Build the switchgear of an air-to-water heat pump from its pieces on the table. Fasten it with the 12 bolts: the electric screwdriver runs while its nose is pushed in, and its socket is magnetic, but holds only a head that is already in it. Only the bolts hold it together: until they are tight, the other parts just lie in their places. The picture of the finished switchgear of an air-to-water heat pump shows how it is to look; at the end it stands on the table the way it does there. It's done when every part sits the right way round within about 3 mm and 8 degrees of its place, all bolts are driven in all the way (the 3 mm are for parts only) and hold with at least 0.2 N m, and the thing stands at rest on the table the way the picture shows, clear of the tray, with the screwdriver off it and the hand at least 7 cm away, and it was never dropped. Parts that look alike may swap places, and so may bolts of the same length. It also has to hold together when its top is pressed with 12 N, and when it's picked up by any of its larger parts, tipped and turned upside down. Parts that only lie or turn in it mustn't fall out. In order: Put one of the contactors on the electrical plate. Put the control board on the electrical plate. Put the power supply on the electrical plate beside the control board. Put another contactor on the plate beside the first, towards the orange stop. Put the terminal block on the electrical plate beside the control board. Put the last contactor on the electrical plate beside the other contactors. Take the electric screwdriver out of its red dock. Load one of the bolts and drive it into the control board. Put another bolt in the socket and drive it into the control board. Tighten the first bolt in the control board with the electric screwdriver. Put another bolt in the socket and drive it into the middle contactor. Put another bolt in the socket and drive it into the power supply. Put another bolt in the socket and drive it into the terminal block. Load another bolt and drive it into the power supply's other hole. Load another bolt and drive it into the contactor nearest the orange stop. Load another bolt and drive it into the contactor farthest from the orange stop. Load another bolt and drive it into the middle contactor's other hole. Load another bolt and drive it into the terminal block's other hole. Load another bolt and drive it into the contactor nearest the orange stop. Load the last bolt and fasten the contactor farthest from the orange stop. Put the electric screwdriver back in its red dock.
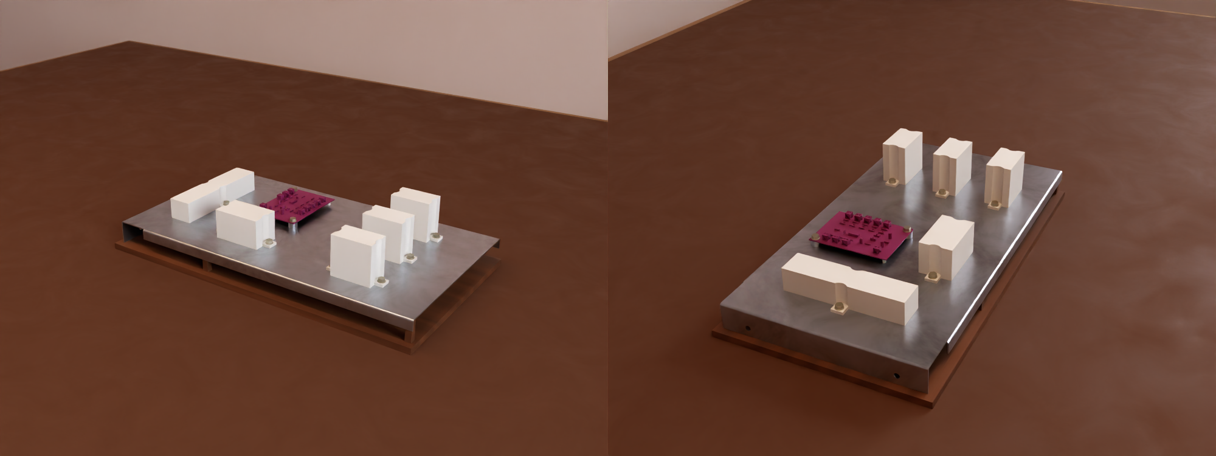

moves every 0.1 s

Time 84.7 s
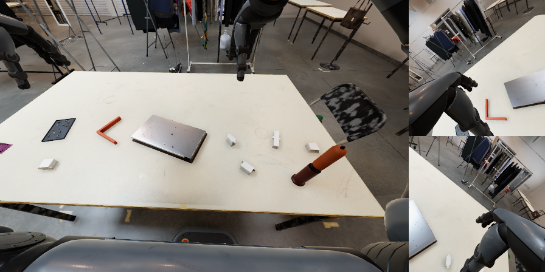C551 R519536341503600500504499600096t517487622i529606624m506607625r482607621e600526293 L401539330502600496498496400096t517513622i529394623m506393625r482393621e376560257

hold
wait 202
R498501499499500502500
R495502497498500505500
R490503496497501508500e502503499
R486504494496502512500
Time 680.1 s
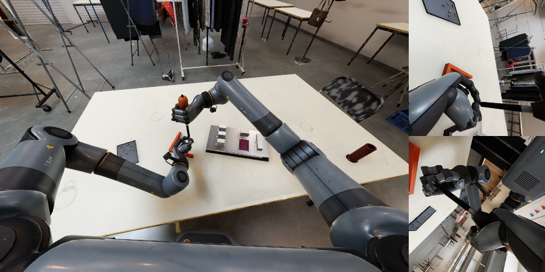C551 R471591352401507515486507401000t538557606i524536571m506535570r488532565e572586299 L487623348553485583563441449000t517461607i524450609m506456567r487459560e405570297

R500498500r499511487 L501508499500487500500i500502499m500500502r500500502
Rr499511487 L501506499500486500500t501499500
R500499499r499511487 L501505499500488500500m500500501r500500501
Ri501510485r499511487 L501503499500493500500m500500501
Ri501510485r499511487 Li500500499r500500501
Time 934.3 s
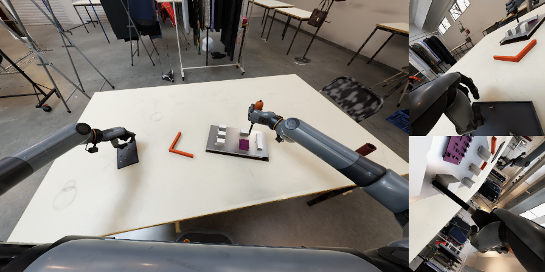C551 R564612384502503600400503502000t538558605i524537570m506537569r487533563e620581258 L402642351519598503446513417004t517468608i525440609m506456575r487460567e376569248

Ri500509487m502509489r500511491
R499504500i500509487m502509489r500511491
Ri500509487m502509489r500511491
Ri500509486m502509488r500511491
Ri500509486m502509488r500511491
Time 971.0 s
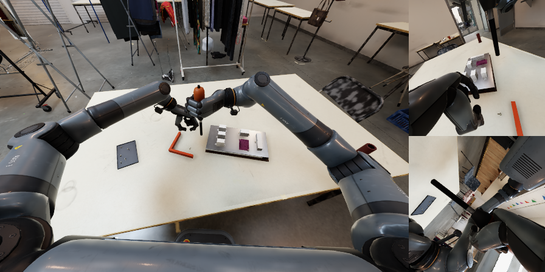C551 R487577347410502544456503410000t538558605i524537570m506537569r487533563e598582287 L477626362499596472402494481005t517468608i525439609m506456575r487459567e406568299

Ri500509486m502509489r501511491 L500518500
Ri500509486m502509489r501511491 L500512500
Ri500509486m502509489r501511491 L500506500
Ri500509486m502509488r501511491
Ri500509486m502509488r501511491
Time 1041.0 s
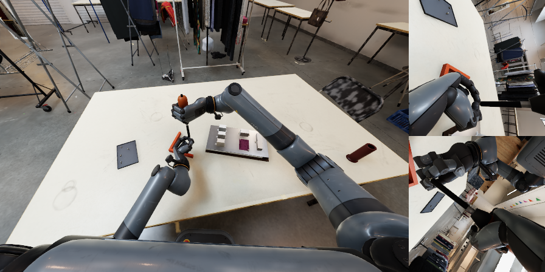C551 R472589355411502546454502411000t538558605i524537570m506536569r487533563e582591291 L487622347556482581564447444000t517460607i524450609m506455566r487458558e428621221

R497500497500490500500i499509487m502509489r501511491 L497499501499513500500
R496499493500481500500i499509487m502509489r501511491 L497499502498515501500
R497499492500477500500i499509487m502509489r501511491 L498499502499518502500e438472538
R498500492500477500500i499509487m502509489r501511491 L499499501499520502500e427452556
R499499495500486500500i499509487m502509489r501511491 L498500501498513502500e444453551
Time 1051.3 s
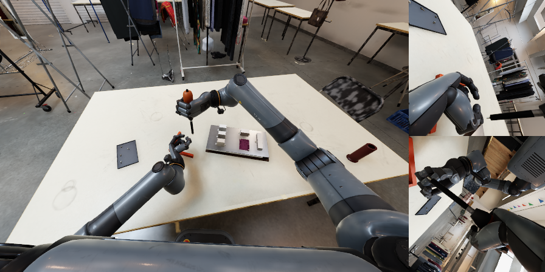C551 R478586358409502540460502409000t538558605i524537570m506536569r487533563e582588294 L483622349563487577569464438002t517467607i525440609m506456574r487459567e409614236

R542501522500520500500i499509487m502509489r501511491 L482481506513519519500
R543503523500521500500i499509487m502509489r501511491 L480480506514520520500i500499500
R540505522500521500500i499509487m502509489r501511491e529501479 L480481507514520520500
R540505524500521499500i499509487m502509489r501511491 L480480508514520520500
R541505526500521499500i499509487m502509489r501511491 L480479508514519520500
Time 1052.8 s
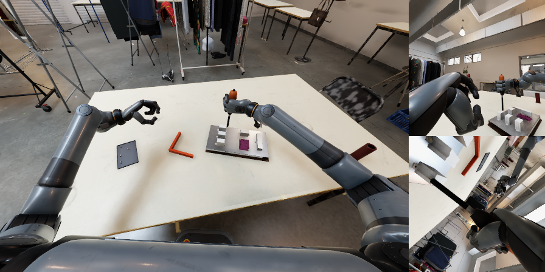C551 R530603389476501597403502476000t538558605i524537569m506536569r487533563e608588273 L449602358583555494457557430005t517468607i525439609m506456575r487459567e396601255

R500513500i499509488m502509489r501511490 L484491503516522517500
R500510500499500500500i499509488m502509489r501511491 L485494503515522517500
R500508499i499509487m502509489r501511491 L486496502515522516500
Ri499509487m502509489r501511491 L486498501516522516500
R500500499i499509487m502509489r501511491 L484500500516523516500
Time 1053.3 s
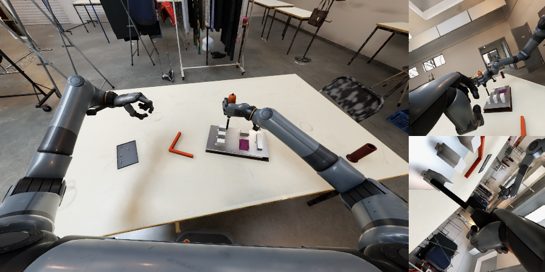C551 R530607389476501597403502476000t538558605i524537570m506536569r487533563e605591272 L439600360557581486419552473005t517468607i525439609m506456575r487459567e396590274

Ri499509487m502509489r501511491 L483501500515523516500
Ri499509487m502509489r501511491 L482504499514524515500
Ri499509487m502509489r501511491 L482507497513525515500e502477520
Ri499509487m502509489r501511491 L482509496512525515500e497471516
Ri499509487m502509489r501511491 L481511495511525514500e496468513
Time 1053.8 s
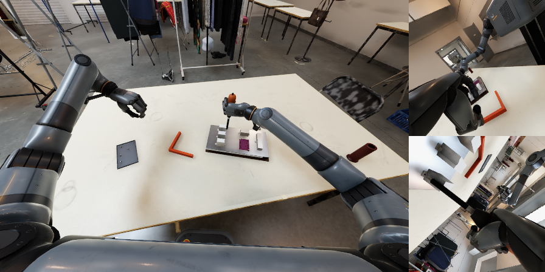C551 R530606389476501597403503476000t538558605i524537570m506536569r487533563e606591273 L428603361526596489407528525005t517468607i525439609m506456575r487459567e397577286

Ri499509487m502509489r501511491 L480515494510527514500e498469512
Ri499509487m502509489r501511491 L479520494508527514500e499474511
Ri499509487m502509489r501511491 L478524493506527514500e501478510
Ri499509487m502509489r501511491 L477528492504528514500e502481509
Ri499509487m502509489r501511491 L478532491502529513500e504485509
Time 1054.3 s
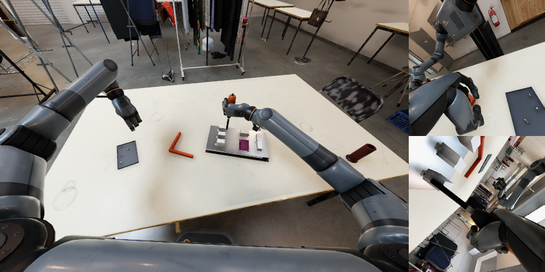C551 R530607389476501597403502476000t538558605i524537570m506536569r487533563e605591272 L416616359497600494429502570005t517468607i525439609m506456575r487459567e397564292

Ri499509487m502509489r501511491 L479535490500529513500e505489508
Ri499509487m502509489r501511491 L480536491500528513500e505490507
Ri499509487m502509489r501511491 L479537491500526513500e504494504
Ri499509487m502509489r501511491 L483536492500521510500
Ri499509487m502509489r501511491 L490535494500513506500
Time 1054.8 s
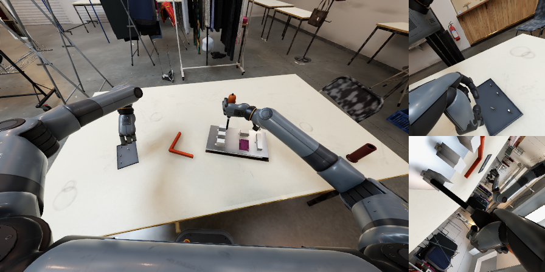C551 R530607389476501597403502476000t538558605i524537570m506536569r487533563e605591273 L406635355475597500469492595005t517468607i525439609m506456575r487459567e399561295

Ri499509487m502509489r501511491 L496529497501506503500
Ri499509487m502509489r501511491 L498519499
Ri499509487m502509489r501511491 L501510499
Ri499509487m502509489r501511491 L501503499500500500500
Ri499509487m502509489r501511491
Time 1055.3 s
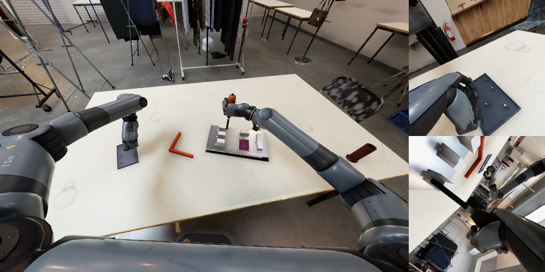C551 R530607389476501597403503476000t538558605i524537570m506536569r487533563e605591273 L406642355474596502472491595005t517468607i525439609m506456575r487459567e401566295

Ri499509487m502509489r501511491
Ri499509487m502509489r501511491
Ri499509487m502509489r501511491
Ri499509487m502509489r501511491
Ri499509487m502509489r501511491
Ri499509487m502509489r501511491
Ri499509487m502509489r501511491
Ri499509487m502509489r501511491
Ri499509487m502509489r501511491
Ri499509487m502509489r501511491
Ri499509487m502509489r501511491
Ri499509487m502509489r501511491
Ri499509487m502509489r501511491
Ri499509487m502509489r501511491
Ri499509487m502509489r501511491
Ri499509487m502509489r501511491
Ri499509487m502509489r501511491
Ri499509487m502509489r501511491
Ri499509487m502509489r501511491
Ri499509487m502509489r501511491
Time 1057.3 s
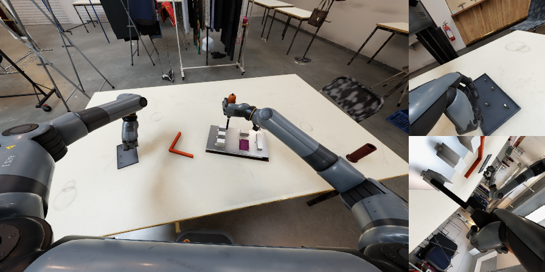C551 R530607389476501597403502476000t538558605i524537570m506536569r487533563e605591273 L406642355474596502472491595005t517468607i525439609m506456575r487459567e401565295

Ri499509487m502509489r501511491
Ri499509487m502509489r501511491
Ri499509487m502509489r501511491
Ri499509487m502509489r501511491
Ri499509487m502509489r501511491
Ri499509487m502509489r501511491
Ri499509487m502509489r501511491
Ri499509487m502509489r501511491
Ri499509487m502509489r501511492
Ri499509487m502509489r501511492
Ri499509487m502509489r501511491
Ri499509486m502509489r501511491
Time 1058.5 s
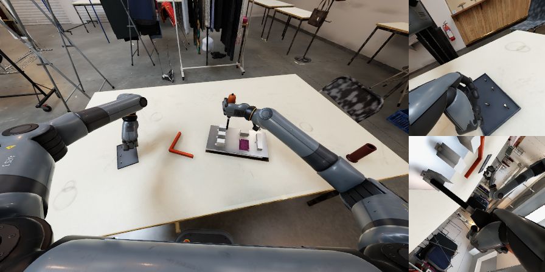C551 R530607389476501597403502476000t538558605i524537570m506536569r487533563e605591273 L406642355474596502472491595005t517468607i525439609m506456575r487459567e401565295

Ri499509486m502509489r501511491
Ri499509486m502509489r501511491
Ri499509487m502509489r501511491
Ri499509487m502509489r501511491
Ri499509487m502509489r501511491
Ri499509487m502509489r501511491
Ri499509487m502509489r501511491
Ri499509486m502509489r501511491
R500500500i499509486m502509489r501511491 L498502498
R500501499i499509487m502509489r501511491 L496506497500502500500
R500503499i499509487m502509489r501511491 L494511495500503500500
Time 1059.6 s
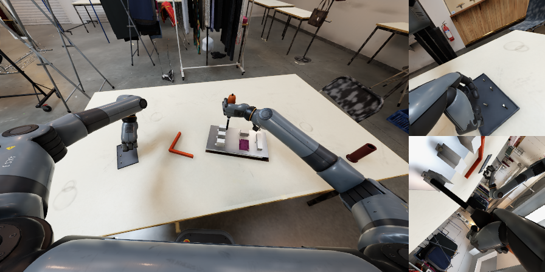C551 R530607389476501597403503476000t538558605i524537570m506536569r487533563e605591272 L405644354474596502473491596005t517468607i525439609m506456575r487459567e401566295

R499503499i499509487m502509489r501511491 L494513495500503500500
R499502499i499509487m502509489r501511491 L495512496500503500500
R499501500i499509487m502509489r501511491 L497509498
R499501501i499509487m502509489r501511491 L499507499e502500502
R499501502i499509487m502509489r501511491 L500506499
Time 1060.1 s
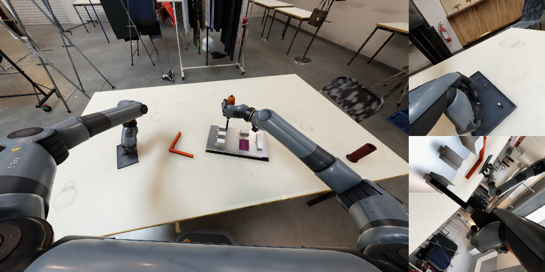C551 R529609389476501597403503476000t538558605i524537570m506536569r487533563e604593272 L403650353474596503476491597005t517468607i525439609m506456575r487459567e401568295

R499501502i499509487m502509489r501511491 L501505499
R498501501i499509487m502509489r501511491
Ri499509487m502509489r501511491
R498500500i499509487m502509489r501511491
Ri499509487m502509489r501511491 L500501500
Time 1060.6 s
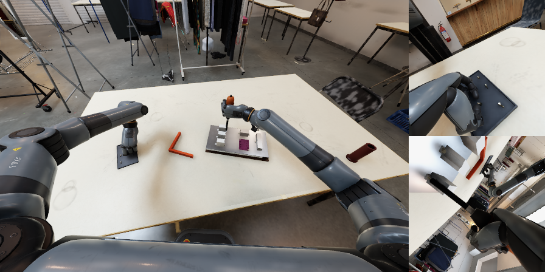C551 R529609390476502597403503476000t538558605i524537569m506536569r487533563e604593273 L403650352474596503476491597004t518468607i525439608m506456575r487459567e401568295

Ri499509487m502509489r501511491 Lt499500501i500500501
Ri499509487m502509489r501511490 Lt499498501i500502501
Ri499509487m502509489r501511490 Lt500495500i500504500
Ri499509487m502509489r501511490 Li500505500
R501500499i499509487m502509489r501511491 Li500505500
R502501498i499509487m502509489r501511491 Lt500498500i500505500
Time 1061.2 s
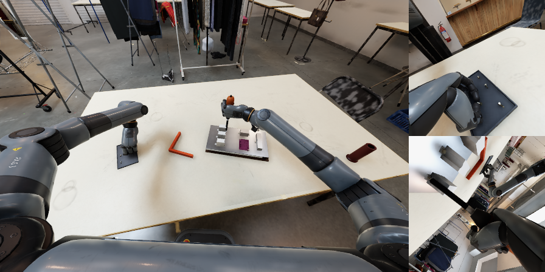C551 R529609390476502597403503476000t538558605i524537570m506536569r487533563e604593273 L403650352474596503476491597000t518463607i525445609m506456575r487459567e401568295

R502501499i499509487m502509489r501511491 Lt500498500i500505500
Ri499509487m502509489r501511491 Lt500497500
Ri499509487m502509489r501511491 L500498500
Ri499509487m502509489r501511490 L500495500t500501500
Ri499509487m502509489r501511490 L500492501t500500499i500502498m500500499r500500499
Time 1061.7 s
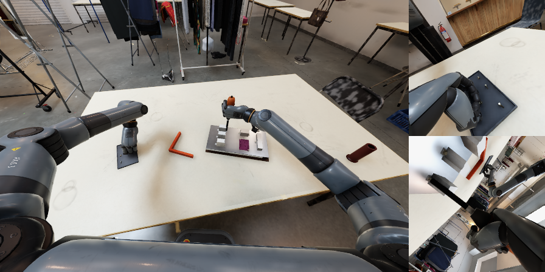C551 R530610389476501597403503476000t538558605i524537570m506536569r487533563e604594272 L403649352474596503476491597000t518462607i524449609m506456575r487459567e401567295

R500499499i499509487m502509489r501511491 L501489501t500498499i500503498m500500497r500500497
Ri499509487m502509489r501511491 L500486500
Ri499509487m502509489r501511491 L499484500i500503498m500500497r500500497
Ri499509487m502509489r501511491 L499485500m500500497r500500497
Ri499509487m502509489r501511491 L500488500i500504498m500500497r500500497
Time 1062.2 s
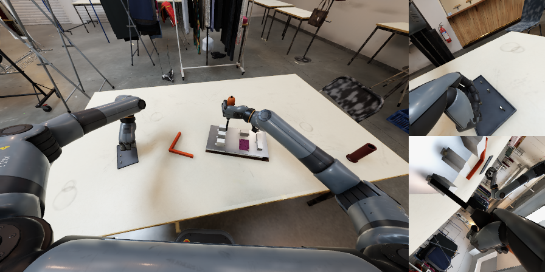C551 R530610389476501597403503476000t538558605i524537570m506536569r487533563e604594272 L403642353474596503477491597000t517461607i524449609m506456571r487459563e399564294

Ri499509487m502509489r501511491 Lm500500497r500500497
Ri499509487m502509489r501511491 L500498499m500500497r500500497
Ri499509487m502509489r501511491 Lt501497499m500500497r500499498
Ri499509487m502509489r501511491
Ri499509487m502509489r501511491 Lm500499498r500499499
